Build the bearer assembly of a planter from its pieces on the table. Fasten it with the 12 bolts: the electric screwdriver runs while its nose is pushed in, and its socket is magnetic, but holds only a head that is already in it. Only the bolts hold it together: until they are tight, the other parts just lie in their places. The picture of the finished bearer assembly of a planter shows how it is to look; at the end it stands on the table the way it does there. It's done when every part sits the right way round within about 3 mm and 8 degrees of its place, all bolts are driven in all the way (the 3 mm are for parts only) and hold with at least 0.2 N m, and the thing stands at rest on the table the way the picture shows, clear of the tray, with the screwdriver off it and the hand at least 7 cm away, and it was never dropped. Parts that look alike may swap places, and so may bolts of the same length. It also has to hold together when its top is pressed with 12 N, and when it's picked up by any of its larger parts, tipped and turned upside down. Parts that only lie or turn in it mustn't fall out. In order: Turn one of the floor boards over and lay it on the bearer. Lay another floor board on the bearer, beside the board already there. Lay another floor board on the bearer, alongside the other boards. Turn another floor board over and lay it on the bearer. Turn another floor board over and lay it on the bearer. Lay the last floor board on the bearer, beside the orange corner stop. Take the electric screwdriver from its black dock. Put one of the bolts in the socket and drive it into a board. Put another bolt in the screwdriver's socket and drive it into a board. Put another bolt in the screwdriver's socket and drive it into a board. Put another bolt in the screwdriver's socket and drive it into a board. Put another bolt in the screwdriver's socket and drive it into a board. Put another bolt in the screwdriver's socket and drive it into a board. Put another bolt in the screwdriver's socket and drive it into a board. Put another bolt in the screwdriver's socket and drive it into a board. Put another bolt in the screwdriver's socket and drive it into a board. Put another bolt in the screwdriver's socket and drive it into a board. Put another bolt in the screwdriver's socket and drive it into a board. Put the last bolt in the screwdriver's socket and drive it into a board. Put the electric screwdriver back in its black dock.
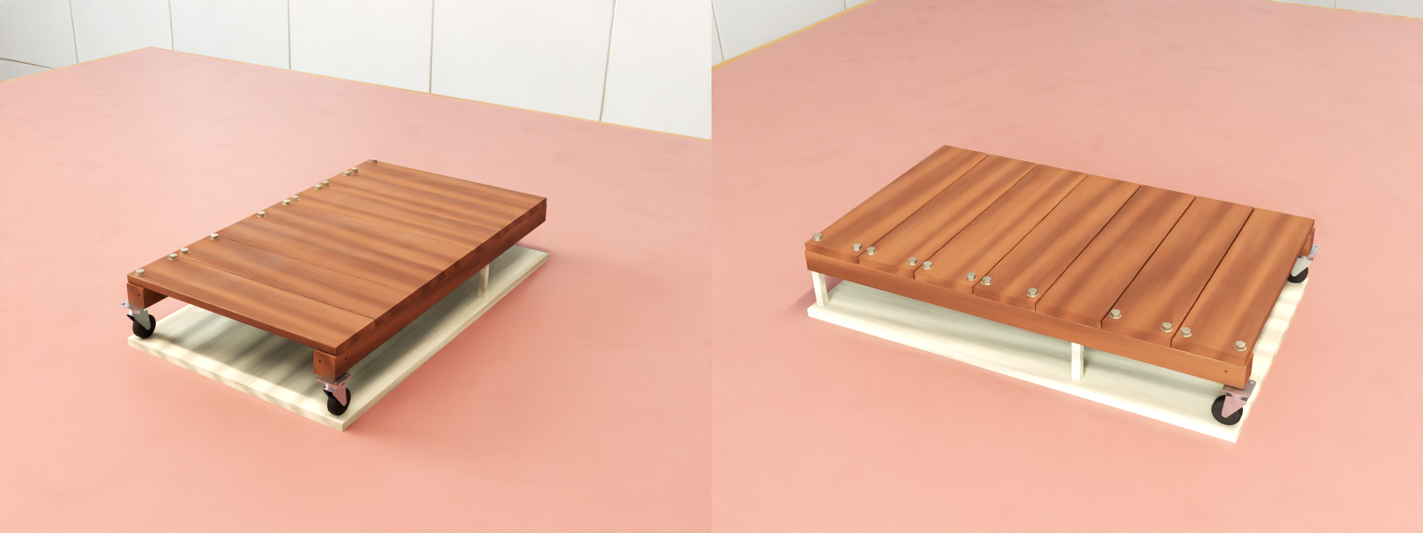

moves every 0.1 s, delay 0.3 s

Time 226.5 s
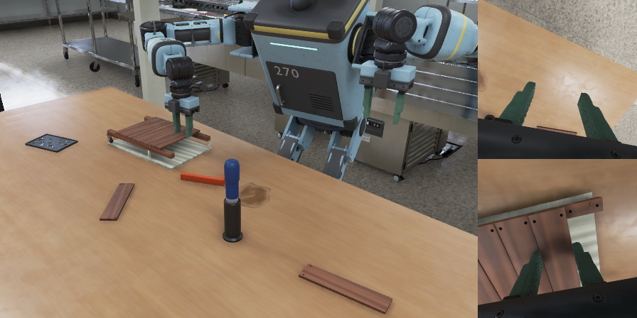C526 R453639580499600500579501439042e423574650 L583594493500600499581499442060e653556519

hold
hold
hold
hold
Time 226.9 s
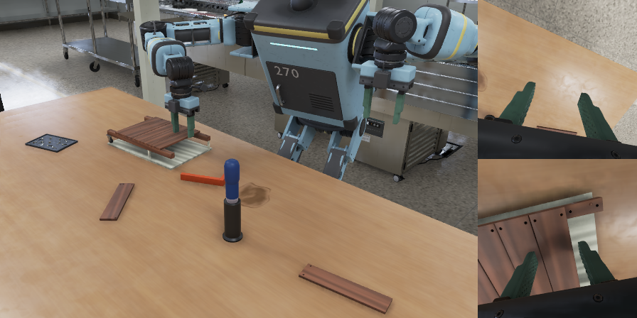C526 R453639580499600500579501439057e423574650 L583594493500600499581499442060e653556519

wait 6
R500499500
R499497500
R499496500499500500474
R500497499
R500498499500500500500
hold
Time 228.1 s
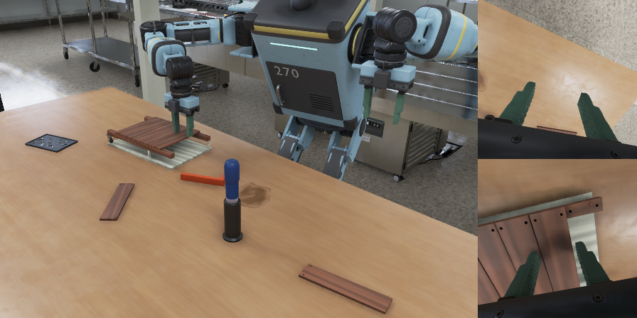C526 R453639580499600500579501439050e423574650 L583594493500600499581499442060e653556519

R500500500
hold
hold
R500502501
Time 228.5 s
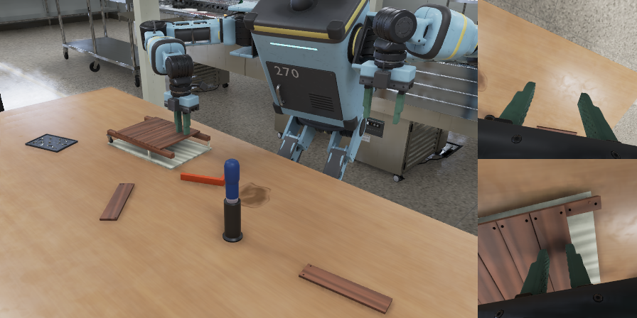C526 R453638579499600499579500439024e423573651 L583594493500600499581499442060e653556519

R500503501
R500503500
R501503499
R501503499
R500503500
R499503500
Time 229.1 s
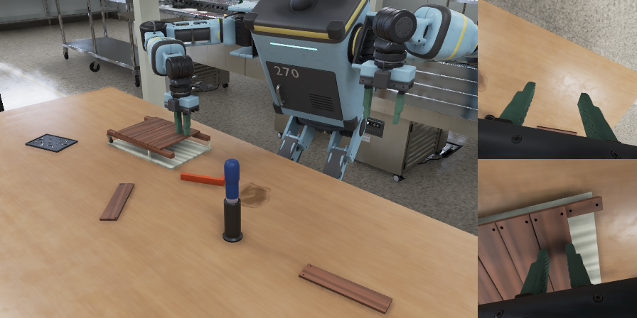C526 R453639580499600499579500439024e423574651 L583594493500600499581499442060e653556519

R499504500
R500500500
hold
hold
hold
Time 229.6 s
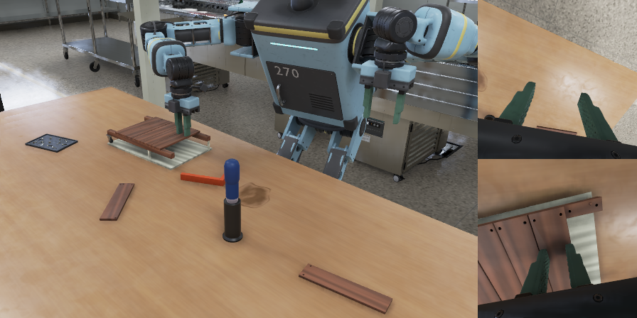C526 R453639579499600499579501439024e423574650 L583594493500600499581499442060e653556519

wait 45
R500499500 L499500500
R499493501 L493502498500498500500
R498484502 L484505497500494500500
R494474506500501500500 L471509496500489500500
R488468510500502500500 L460511496500485500500
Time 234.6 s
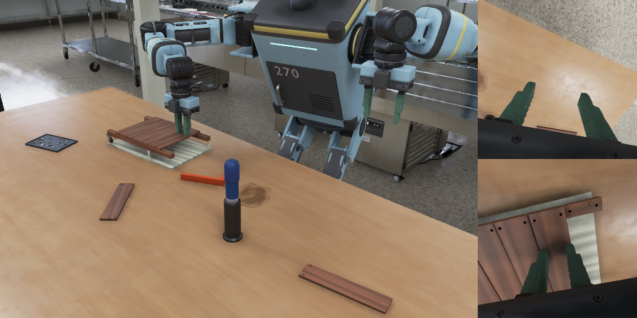C526 R453639579499600499579500439024e423574650 L583594493500600499581499442060e653556518

R483467515501504500500 L455512495500482500500
R480468519501505500500 L455512495500480500500
R477467520500505500500 L455513495500478500500e460492488
R476468520501505499500 L456513495500478501500
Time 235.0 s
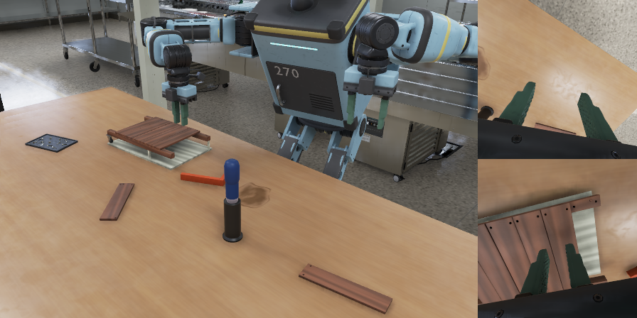C526 R450629582499600499578500437024e422570655 L571597491501600500589499455060e644554513

R473469522501505499500 L457512493500478501500
R473471523501506500500 L459512491500478500500
R474470522501506500500 L457511492499479500500
R477471521500505500500 L457511493499479501500
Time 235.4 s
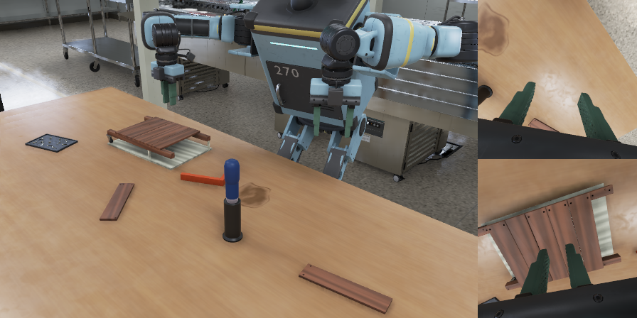C526 R441614591499600500573500432024e423565666 L551603489501600500599499486060e625551508

R480474519500504500500 L456512493500479501500
R484478516501503500500 L457513494500481501500
R488485511501502500500 L460511495499484500500
R492491506 L465508495499487500500e462502507
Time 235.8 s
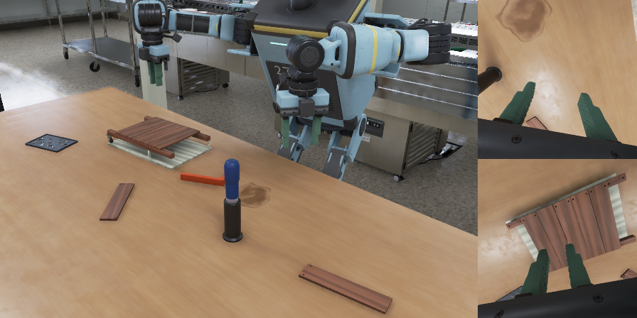C526 R429601600500600500567500426024e424563676 L533608485501600500598499519060e606552506

R497496502 L475505497500491501500
L485503498500495501500
R501501500 L494503499
R500499500
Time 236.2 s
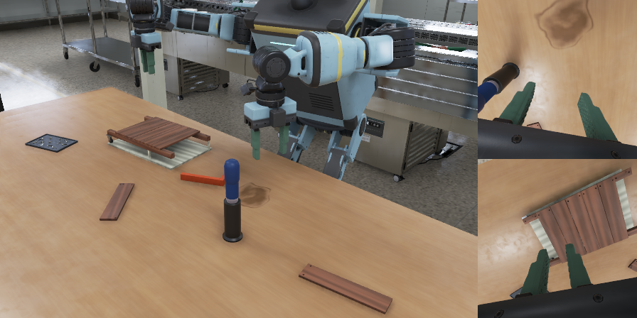C526 R424594606500600501565500424024e425561680 L515613483501600500590499543060e587555508

hold
L501500500
hold
B502500494
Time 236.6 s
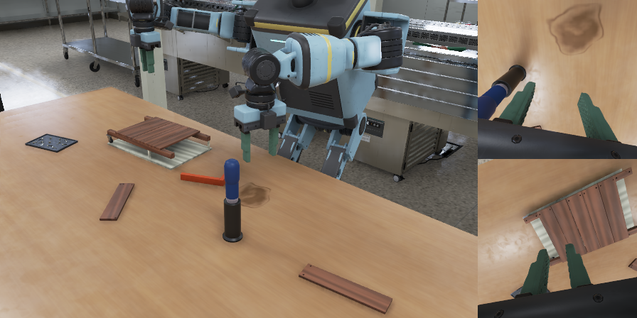C526 R424594606500600501565501424024e425560680 L511614483501600500588500547060e583555509

B508501482
B514501468
B520501455
B524501444
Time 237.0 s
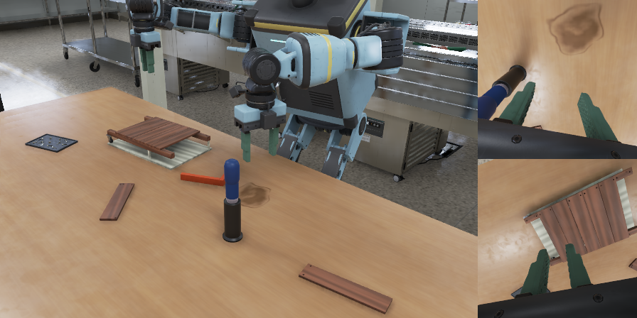C526 R424594606500600501564501423024e425560680 L510614483500600500588500547060e582555509

B528500435
B530500430
B531501428
B530501430
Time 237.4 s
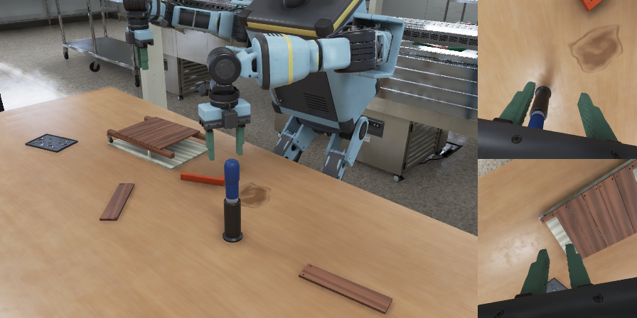C526 R416594618500600501554501416024e427560692 L486614485500600500594500535060e561555501

B528500434
B525500442
B521501451
B515501464
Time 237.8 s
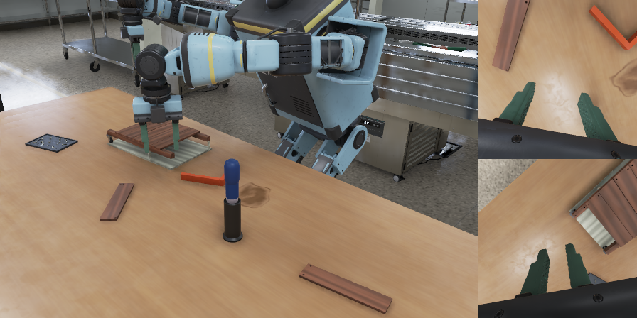C526 R407594641500600501534501406024e434560710 L446614495500600500599500514060e523555495

B509500478
B504500491
hold
hold
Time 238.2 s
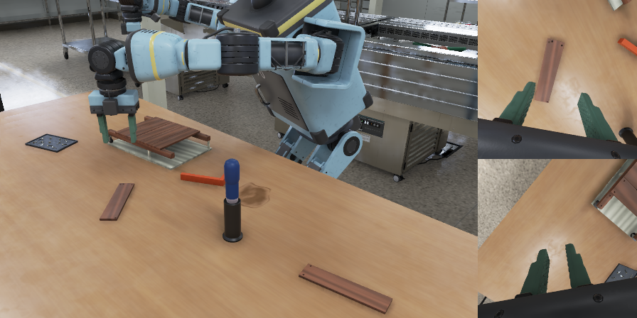C526 R404594658500600501520501402024e441560722 L420614508501600500600499498060e496555496

hold
hold
hold
hold
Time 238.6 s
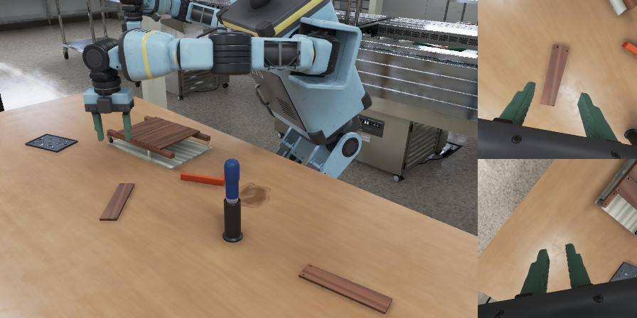C526 R404594660500600501518501402024e442560723 L418614509500600500600500497060e494555496

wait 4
L500501500
L499506501
L498513503
L498521505500501500500
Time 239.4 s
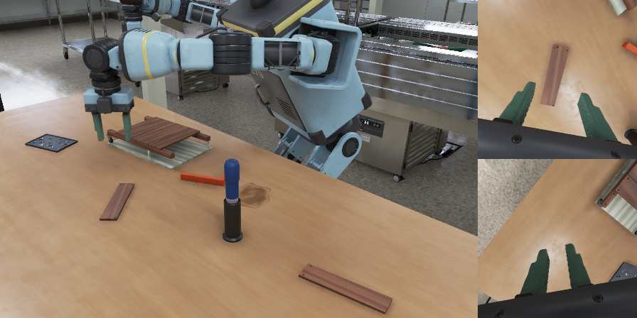C526 R404594660500600501518501402024e442560723 L418614509500600500600500497060e494555496

L498526505
L499523504
L499515503
L500507502
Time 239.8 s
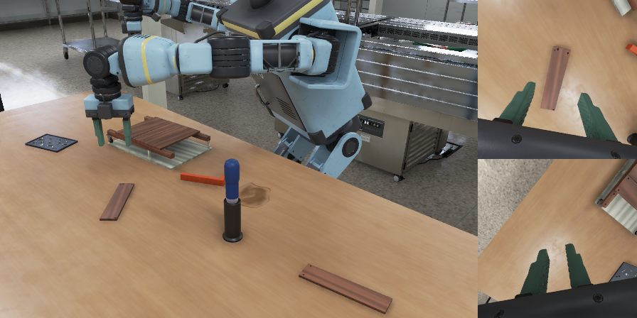C526 R404594660500600501518501402024e442560723 L417619510500600500600500496060e493558497

hold
hold
hold
L500500500
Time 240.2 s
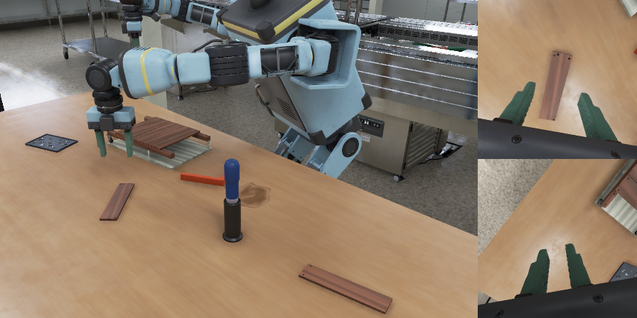C526 R404594660500600501518501402024e442560723 L417626512500600500600500496060e492562497

hold
hold
hold
L500500500500501500500
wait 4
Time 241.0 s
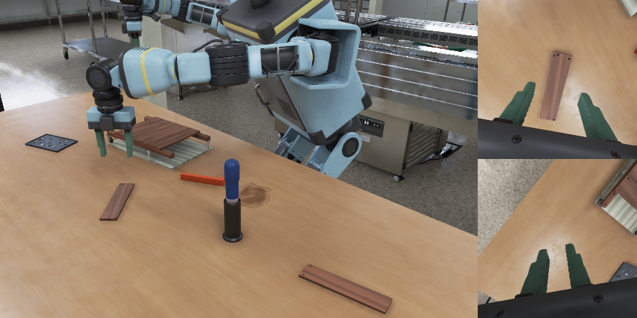C526 R404594660500600501518501402024e442560723 L417626512500600500600500495060e492561497

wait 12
L500505496
L500510492
L501518486500499500500
L501524482
L501528480
L500528482
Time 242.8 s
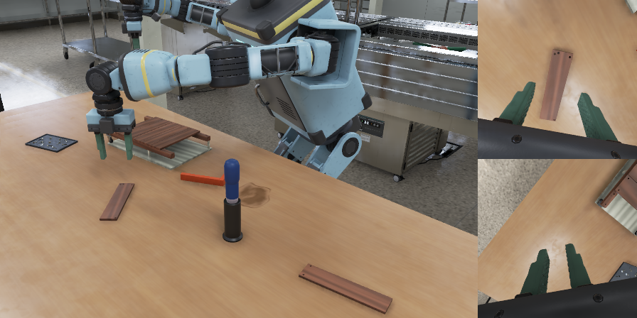C526 R404594660500600501518501402024e442560723 L417628510500600500600500495060e492563497

L500528485
L500527489
L500524493
L499520496
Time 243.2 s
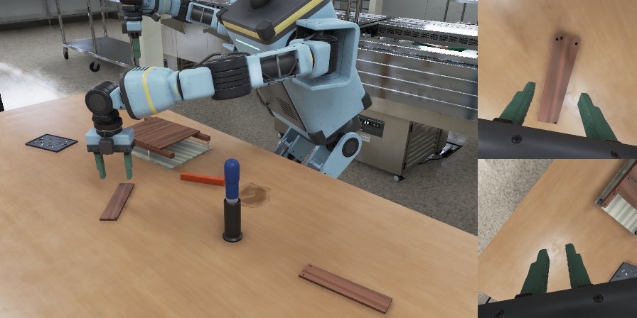C526 R404594660500600501518501402024e442560723 L417640502500600500600500496060e493569496

L499513499
L500507501
hold
L500501500
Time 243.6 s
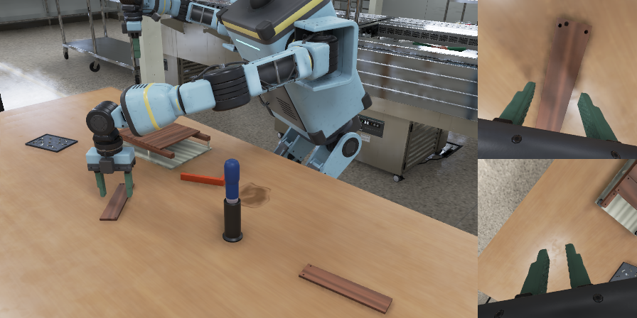C526 R404594660500600501518501402024e442560723 L417650499500600500600500496060e492576498

hold
hold
hold
hold
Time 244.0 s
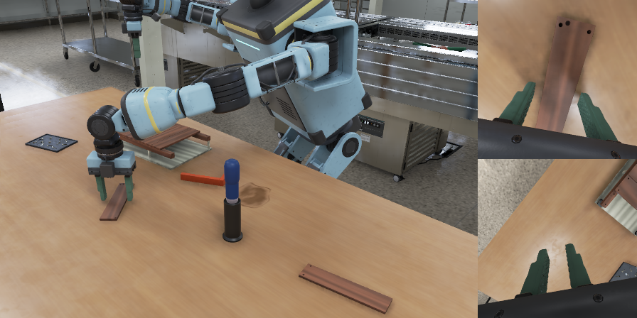C526 R404594660500600501518501402024e442560723 L417652499500600500600500496060e491577498

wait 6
L500501500
L500502500
L500504501
L500504501
L501503501
L501502501
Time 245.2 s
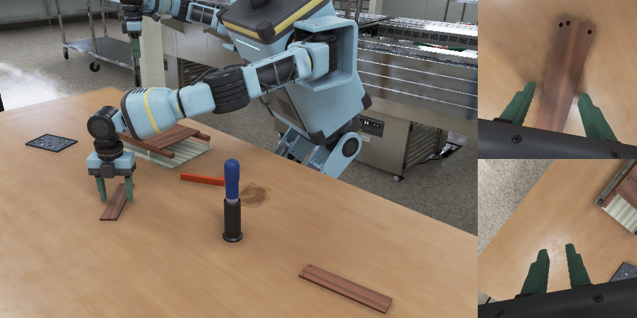C526 R404594660500600501518501402024e442560723 L417653499500600500600500496060e491577498

L500502500
L500502500
L500502500
L500502500
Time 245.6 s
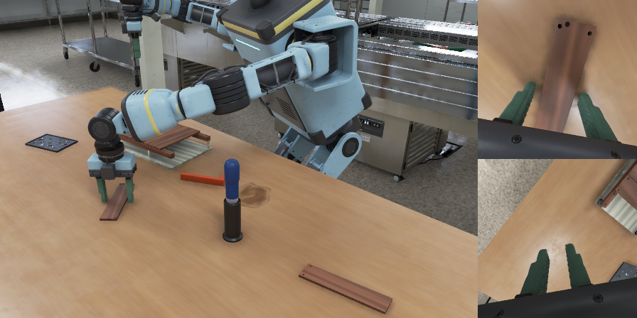C526 R404594660500600501518501402024e442560723 L417654499500600500600500496060e491578498

hold
L500503500
L500500500
hold
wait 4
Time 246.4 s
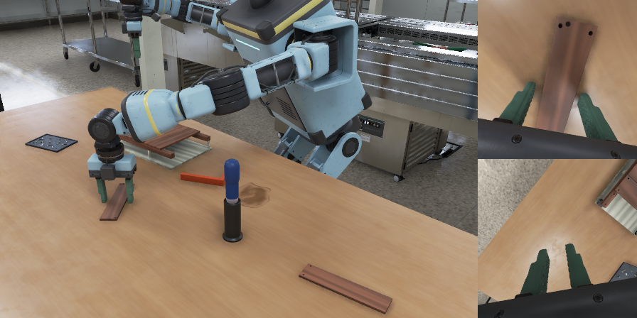C526 R404594660500600501518501402024e442560723 L417654499500600500600500496060e491578498

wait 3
L501499500500499500492
hold
hold
L500500499500500500482
hold
hold
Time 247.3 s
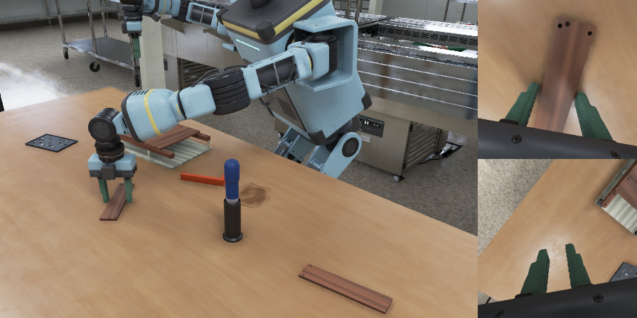C526 R404594660500600501518501402024e442560723 L418654499500600500600500497052e492578498

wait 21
R500500499500500500506 L500499500
R501500494497500497500 L500491500
R503501486494501494500 L500481502
R506502477490502489500 L499469507503501501500
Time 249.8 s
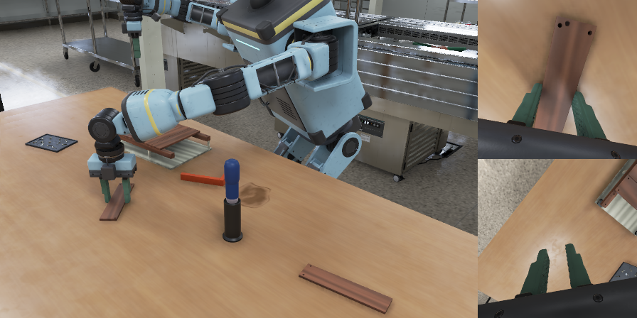C526 R404594660500600501518501402024e442560723 L418654499500600500600500497042e492578498

R509502470486502485500 L497461515508501503500
R509500469484504483500 L494462529515501505500
R509499471485505482500 L494469541521502507500
R509497472485506481500 L494472547523502508500
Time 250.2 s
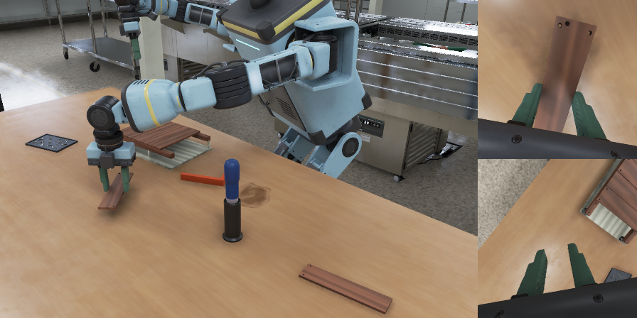C526 R406594652513599489515487402030e440561721 L417644501499600503600502496042e493574496

R508494472486508480500 L494472547524501508500
R507492474487509480500e495504493 L495471547526500508500
R505491475488509479500 L495471547526499508500
R503491475489510479500 L496471548526498507500
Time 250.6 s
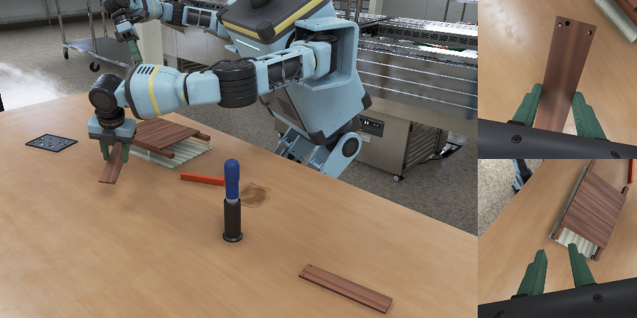C526 R409593639537586465500463407030e437564718 L415630519489594533599513496042e497571492

R501493475491511479500 L499473548527497505500
R500490474491511479500 L497468546527496505500
R499489475492511479500 L496466543527495504500
R498489476493512479500 L497466540527495503500
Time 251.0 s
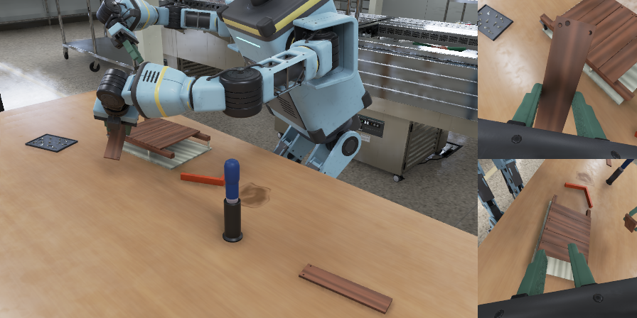C526 R411590628554564445473451417030e434566714 L413617540479573565597524505042e500575490

R497489476494512478500e497506496 L500465537527494501500e504520499
R495490475496512478500 L501462536527493499500
R494490475497513478500 L501460534526493498500
R493491475497513479500 L502461529523493497500
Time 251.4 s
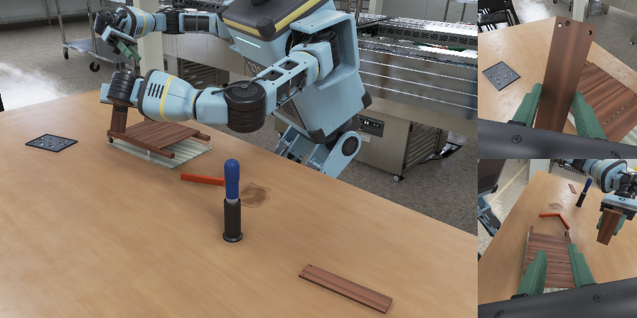C526 R410585617560538429444456430030e432571711 L412602559470540586595523522042e502584490

R492494474497512479500 L504468524519494495500
R493495472498512479500 L503476517514496496500
R495497470499511481500 L501486510508498498500
R500497467500508485500 L500494505504499499500
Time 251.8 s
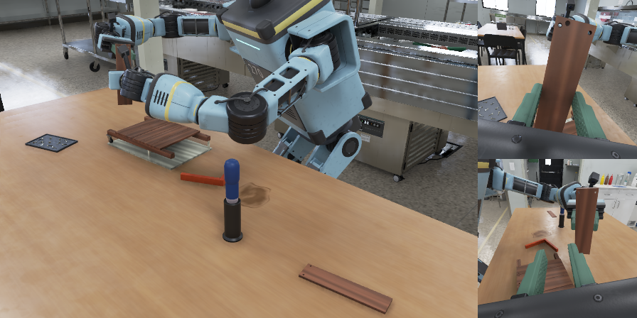C526 R408581606554515417421476444030e431574709 L413585573461509592592508538042e503591490

R506498465500506490500e493502486
R510499468500504495500
R511499474
R509500482 L500500500
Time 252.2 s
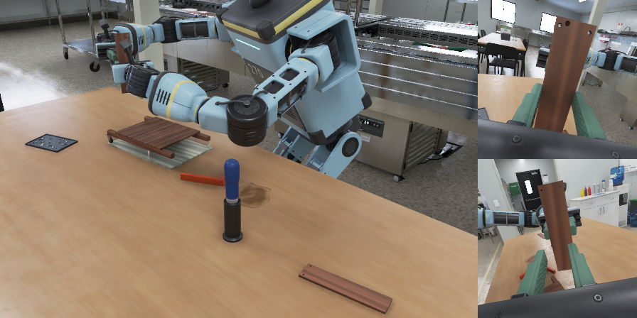C526 R407580592544501410410498456030e429578704 L413579577458500591591500542042e503593491

R506500489
R503500494
hold
hold
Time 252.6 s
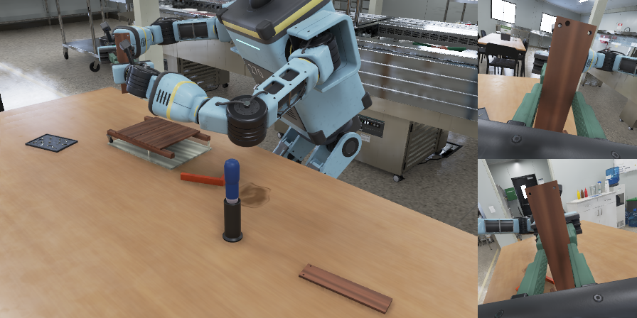C526 R410579582542500409409500458030e426578699 L413580577458500591591500542042e503593491

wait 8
R501500499
R503500497
R503500495
R502500494
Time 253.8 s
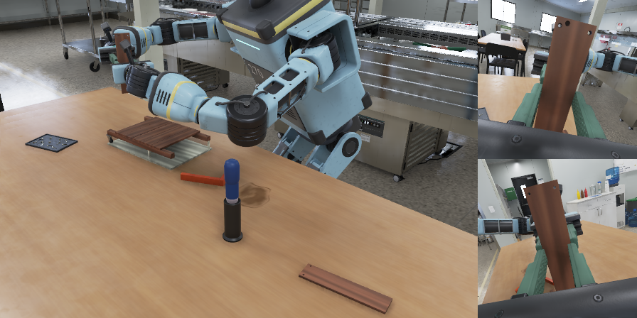C526 R411579581542500409409500458030e426578698 L413580577458501591591500542042e503593491

R501500495
R502500496
R502500496
R502500496
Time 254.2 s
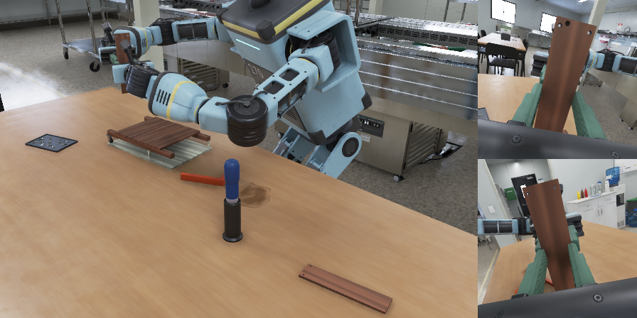C526 R412579579542500409409500458030e426578697 L413580577458501591591500542042e503593491

R501500497
R501500498
R501500498
hold
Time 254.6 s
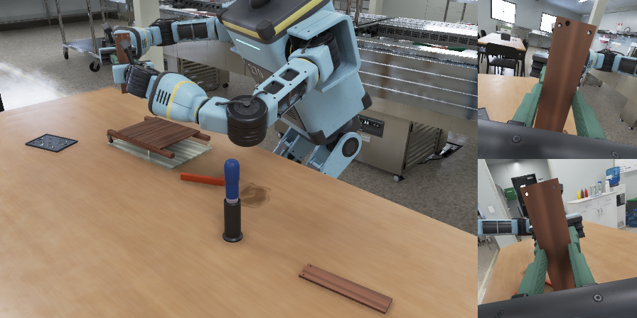C526 R413579577542500409409500458030e425579696 L413580577458501591591500542042e503593491

R501500497
hold
R500500501 L500500500
R500500501 L500500501
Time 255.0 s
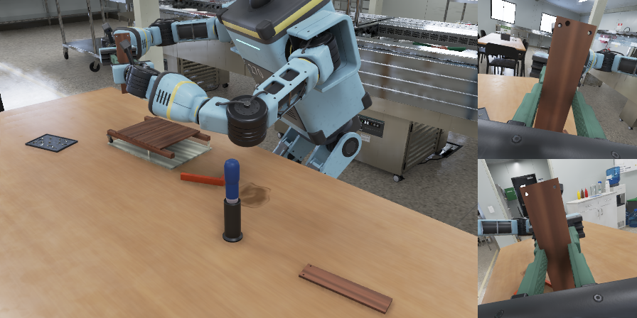C526 R413579576542500409409500458030e425579695 L413580576459500591591500541042e503594491

hold
hold
hold
hold
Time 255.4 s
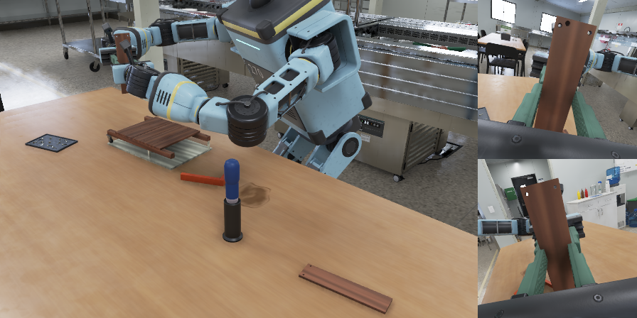C526 R413579576542500409409500458030e425579695 L413580576458501591591500542042e504594491

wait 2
R500499500500500500506
R500497501
R500493501500500500514
R499489501
R500488500
R500487499
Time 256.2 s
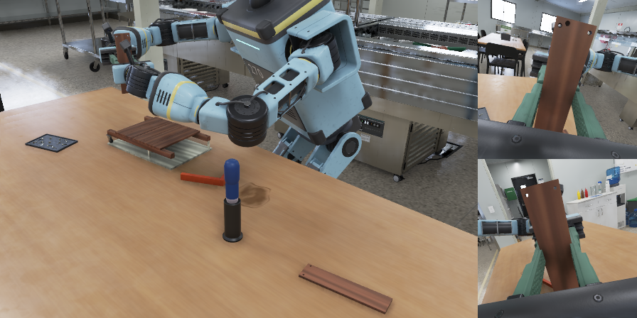C526 R413579577542500409409500458036e425579696 L413580576458501591591500542042e504593491

R501489498
R502493496
R502497496
hold
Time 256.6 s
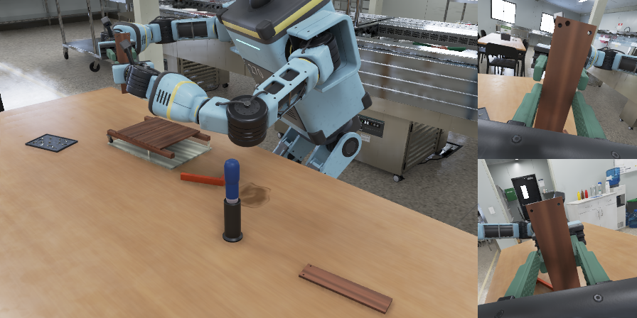C526 R413574577542500409409500458050e425576696 L413580576458501591591500542042e504593491

hold
R501500501500500500484
hold
R500500500
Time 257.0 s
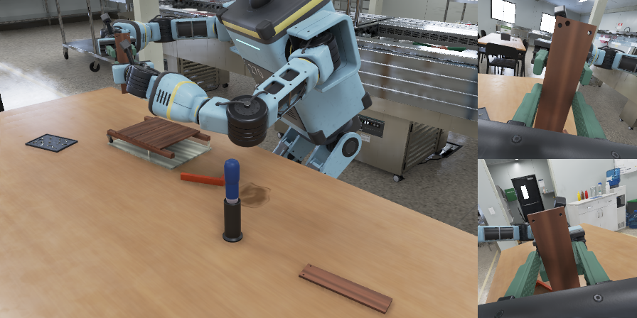C526 R413572575542500409409500458050e424576695 L413580576458500591591500542042e504593491

hold
hold
R500500500500500500492
hold
hold
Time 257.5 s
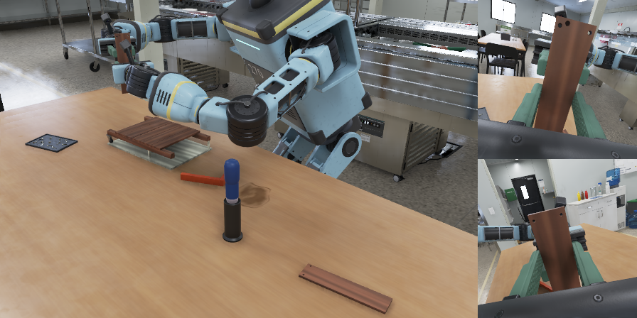C526 R414572575542500409409500458042e424576695 L413580576459501591591500541042e504593491

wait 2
L500500500500500500518
L500500499
L501500498
L504500492
L507500485
L511500477
L514499472
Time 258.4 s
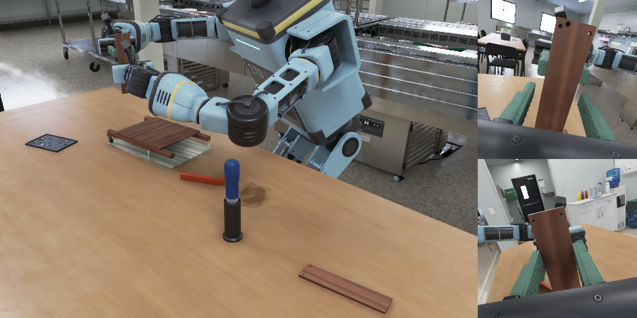C526 R414572575542500409409500458042e424576695 L413580576458501591591500542060e504593491

L513500471
L511501475
L507501485
L502500495
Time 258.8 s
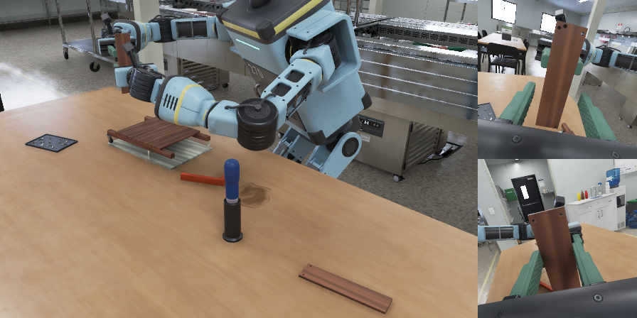C526 R414572575542500409409500458042e424576695 L418579567458501591591500542060e510594486

hold
hold
hold
hold
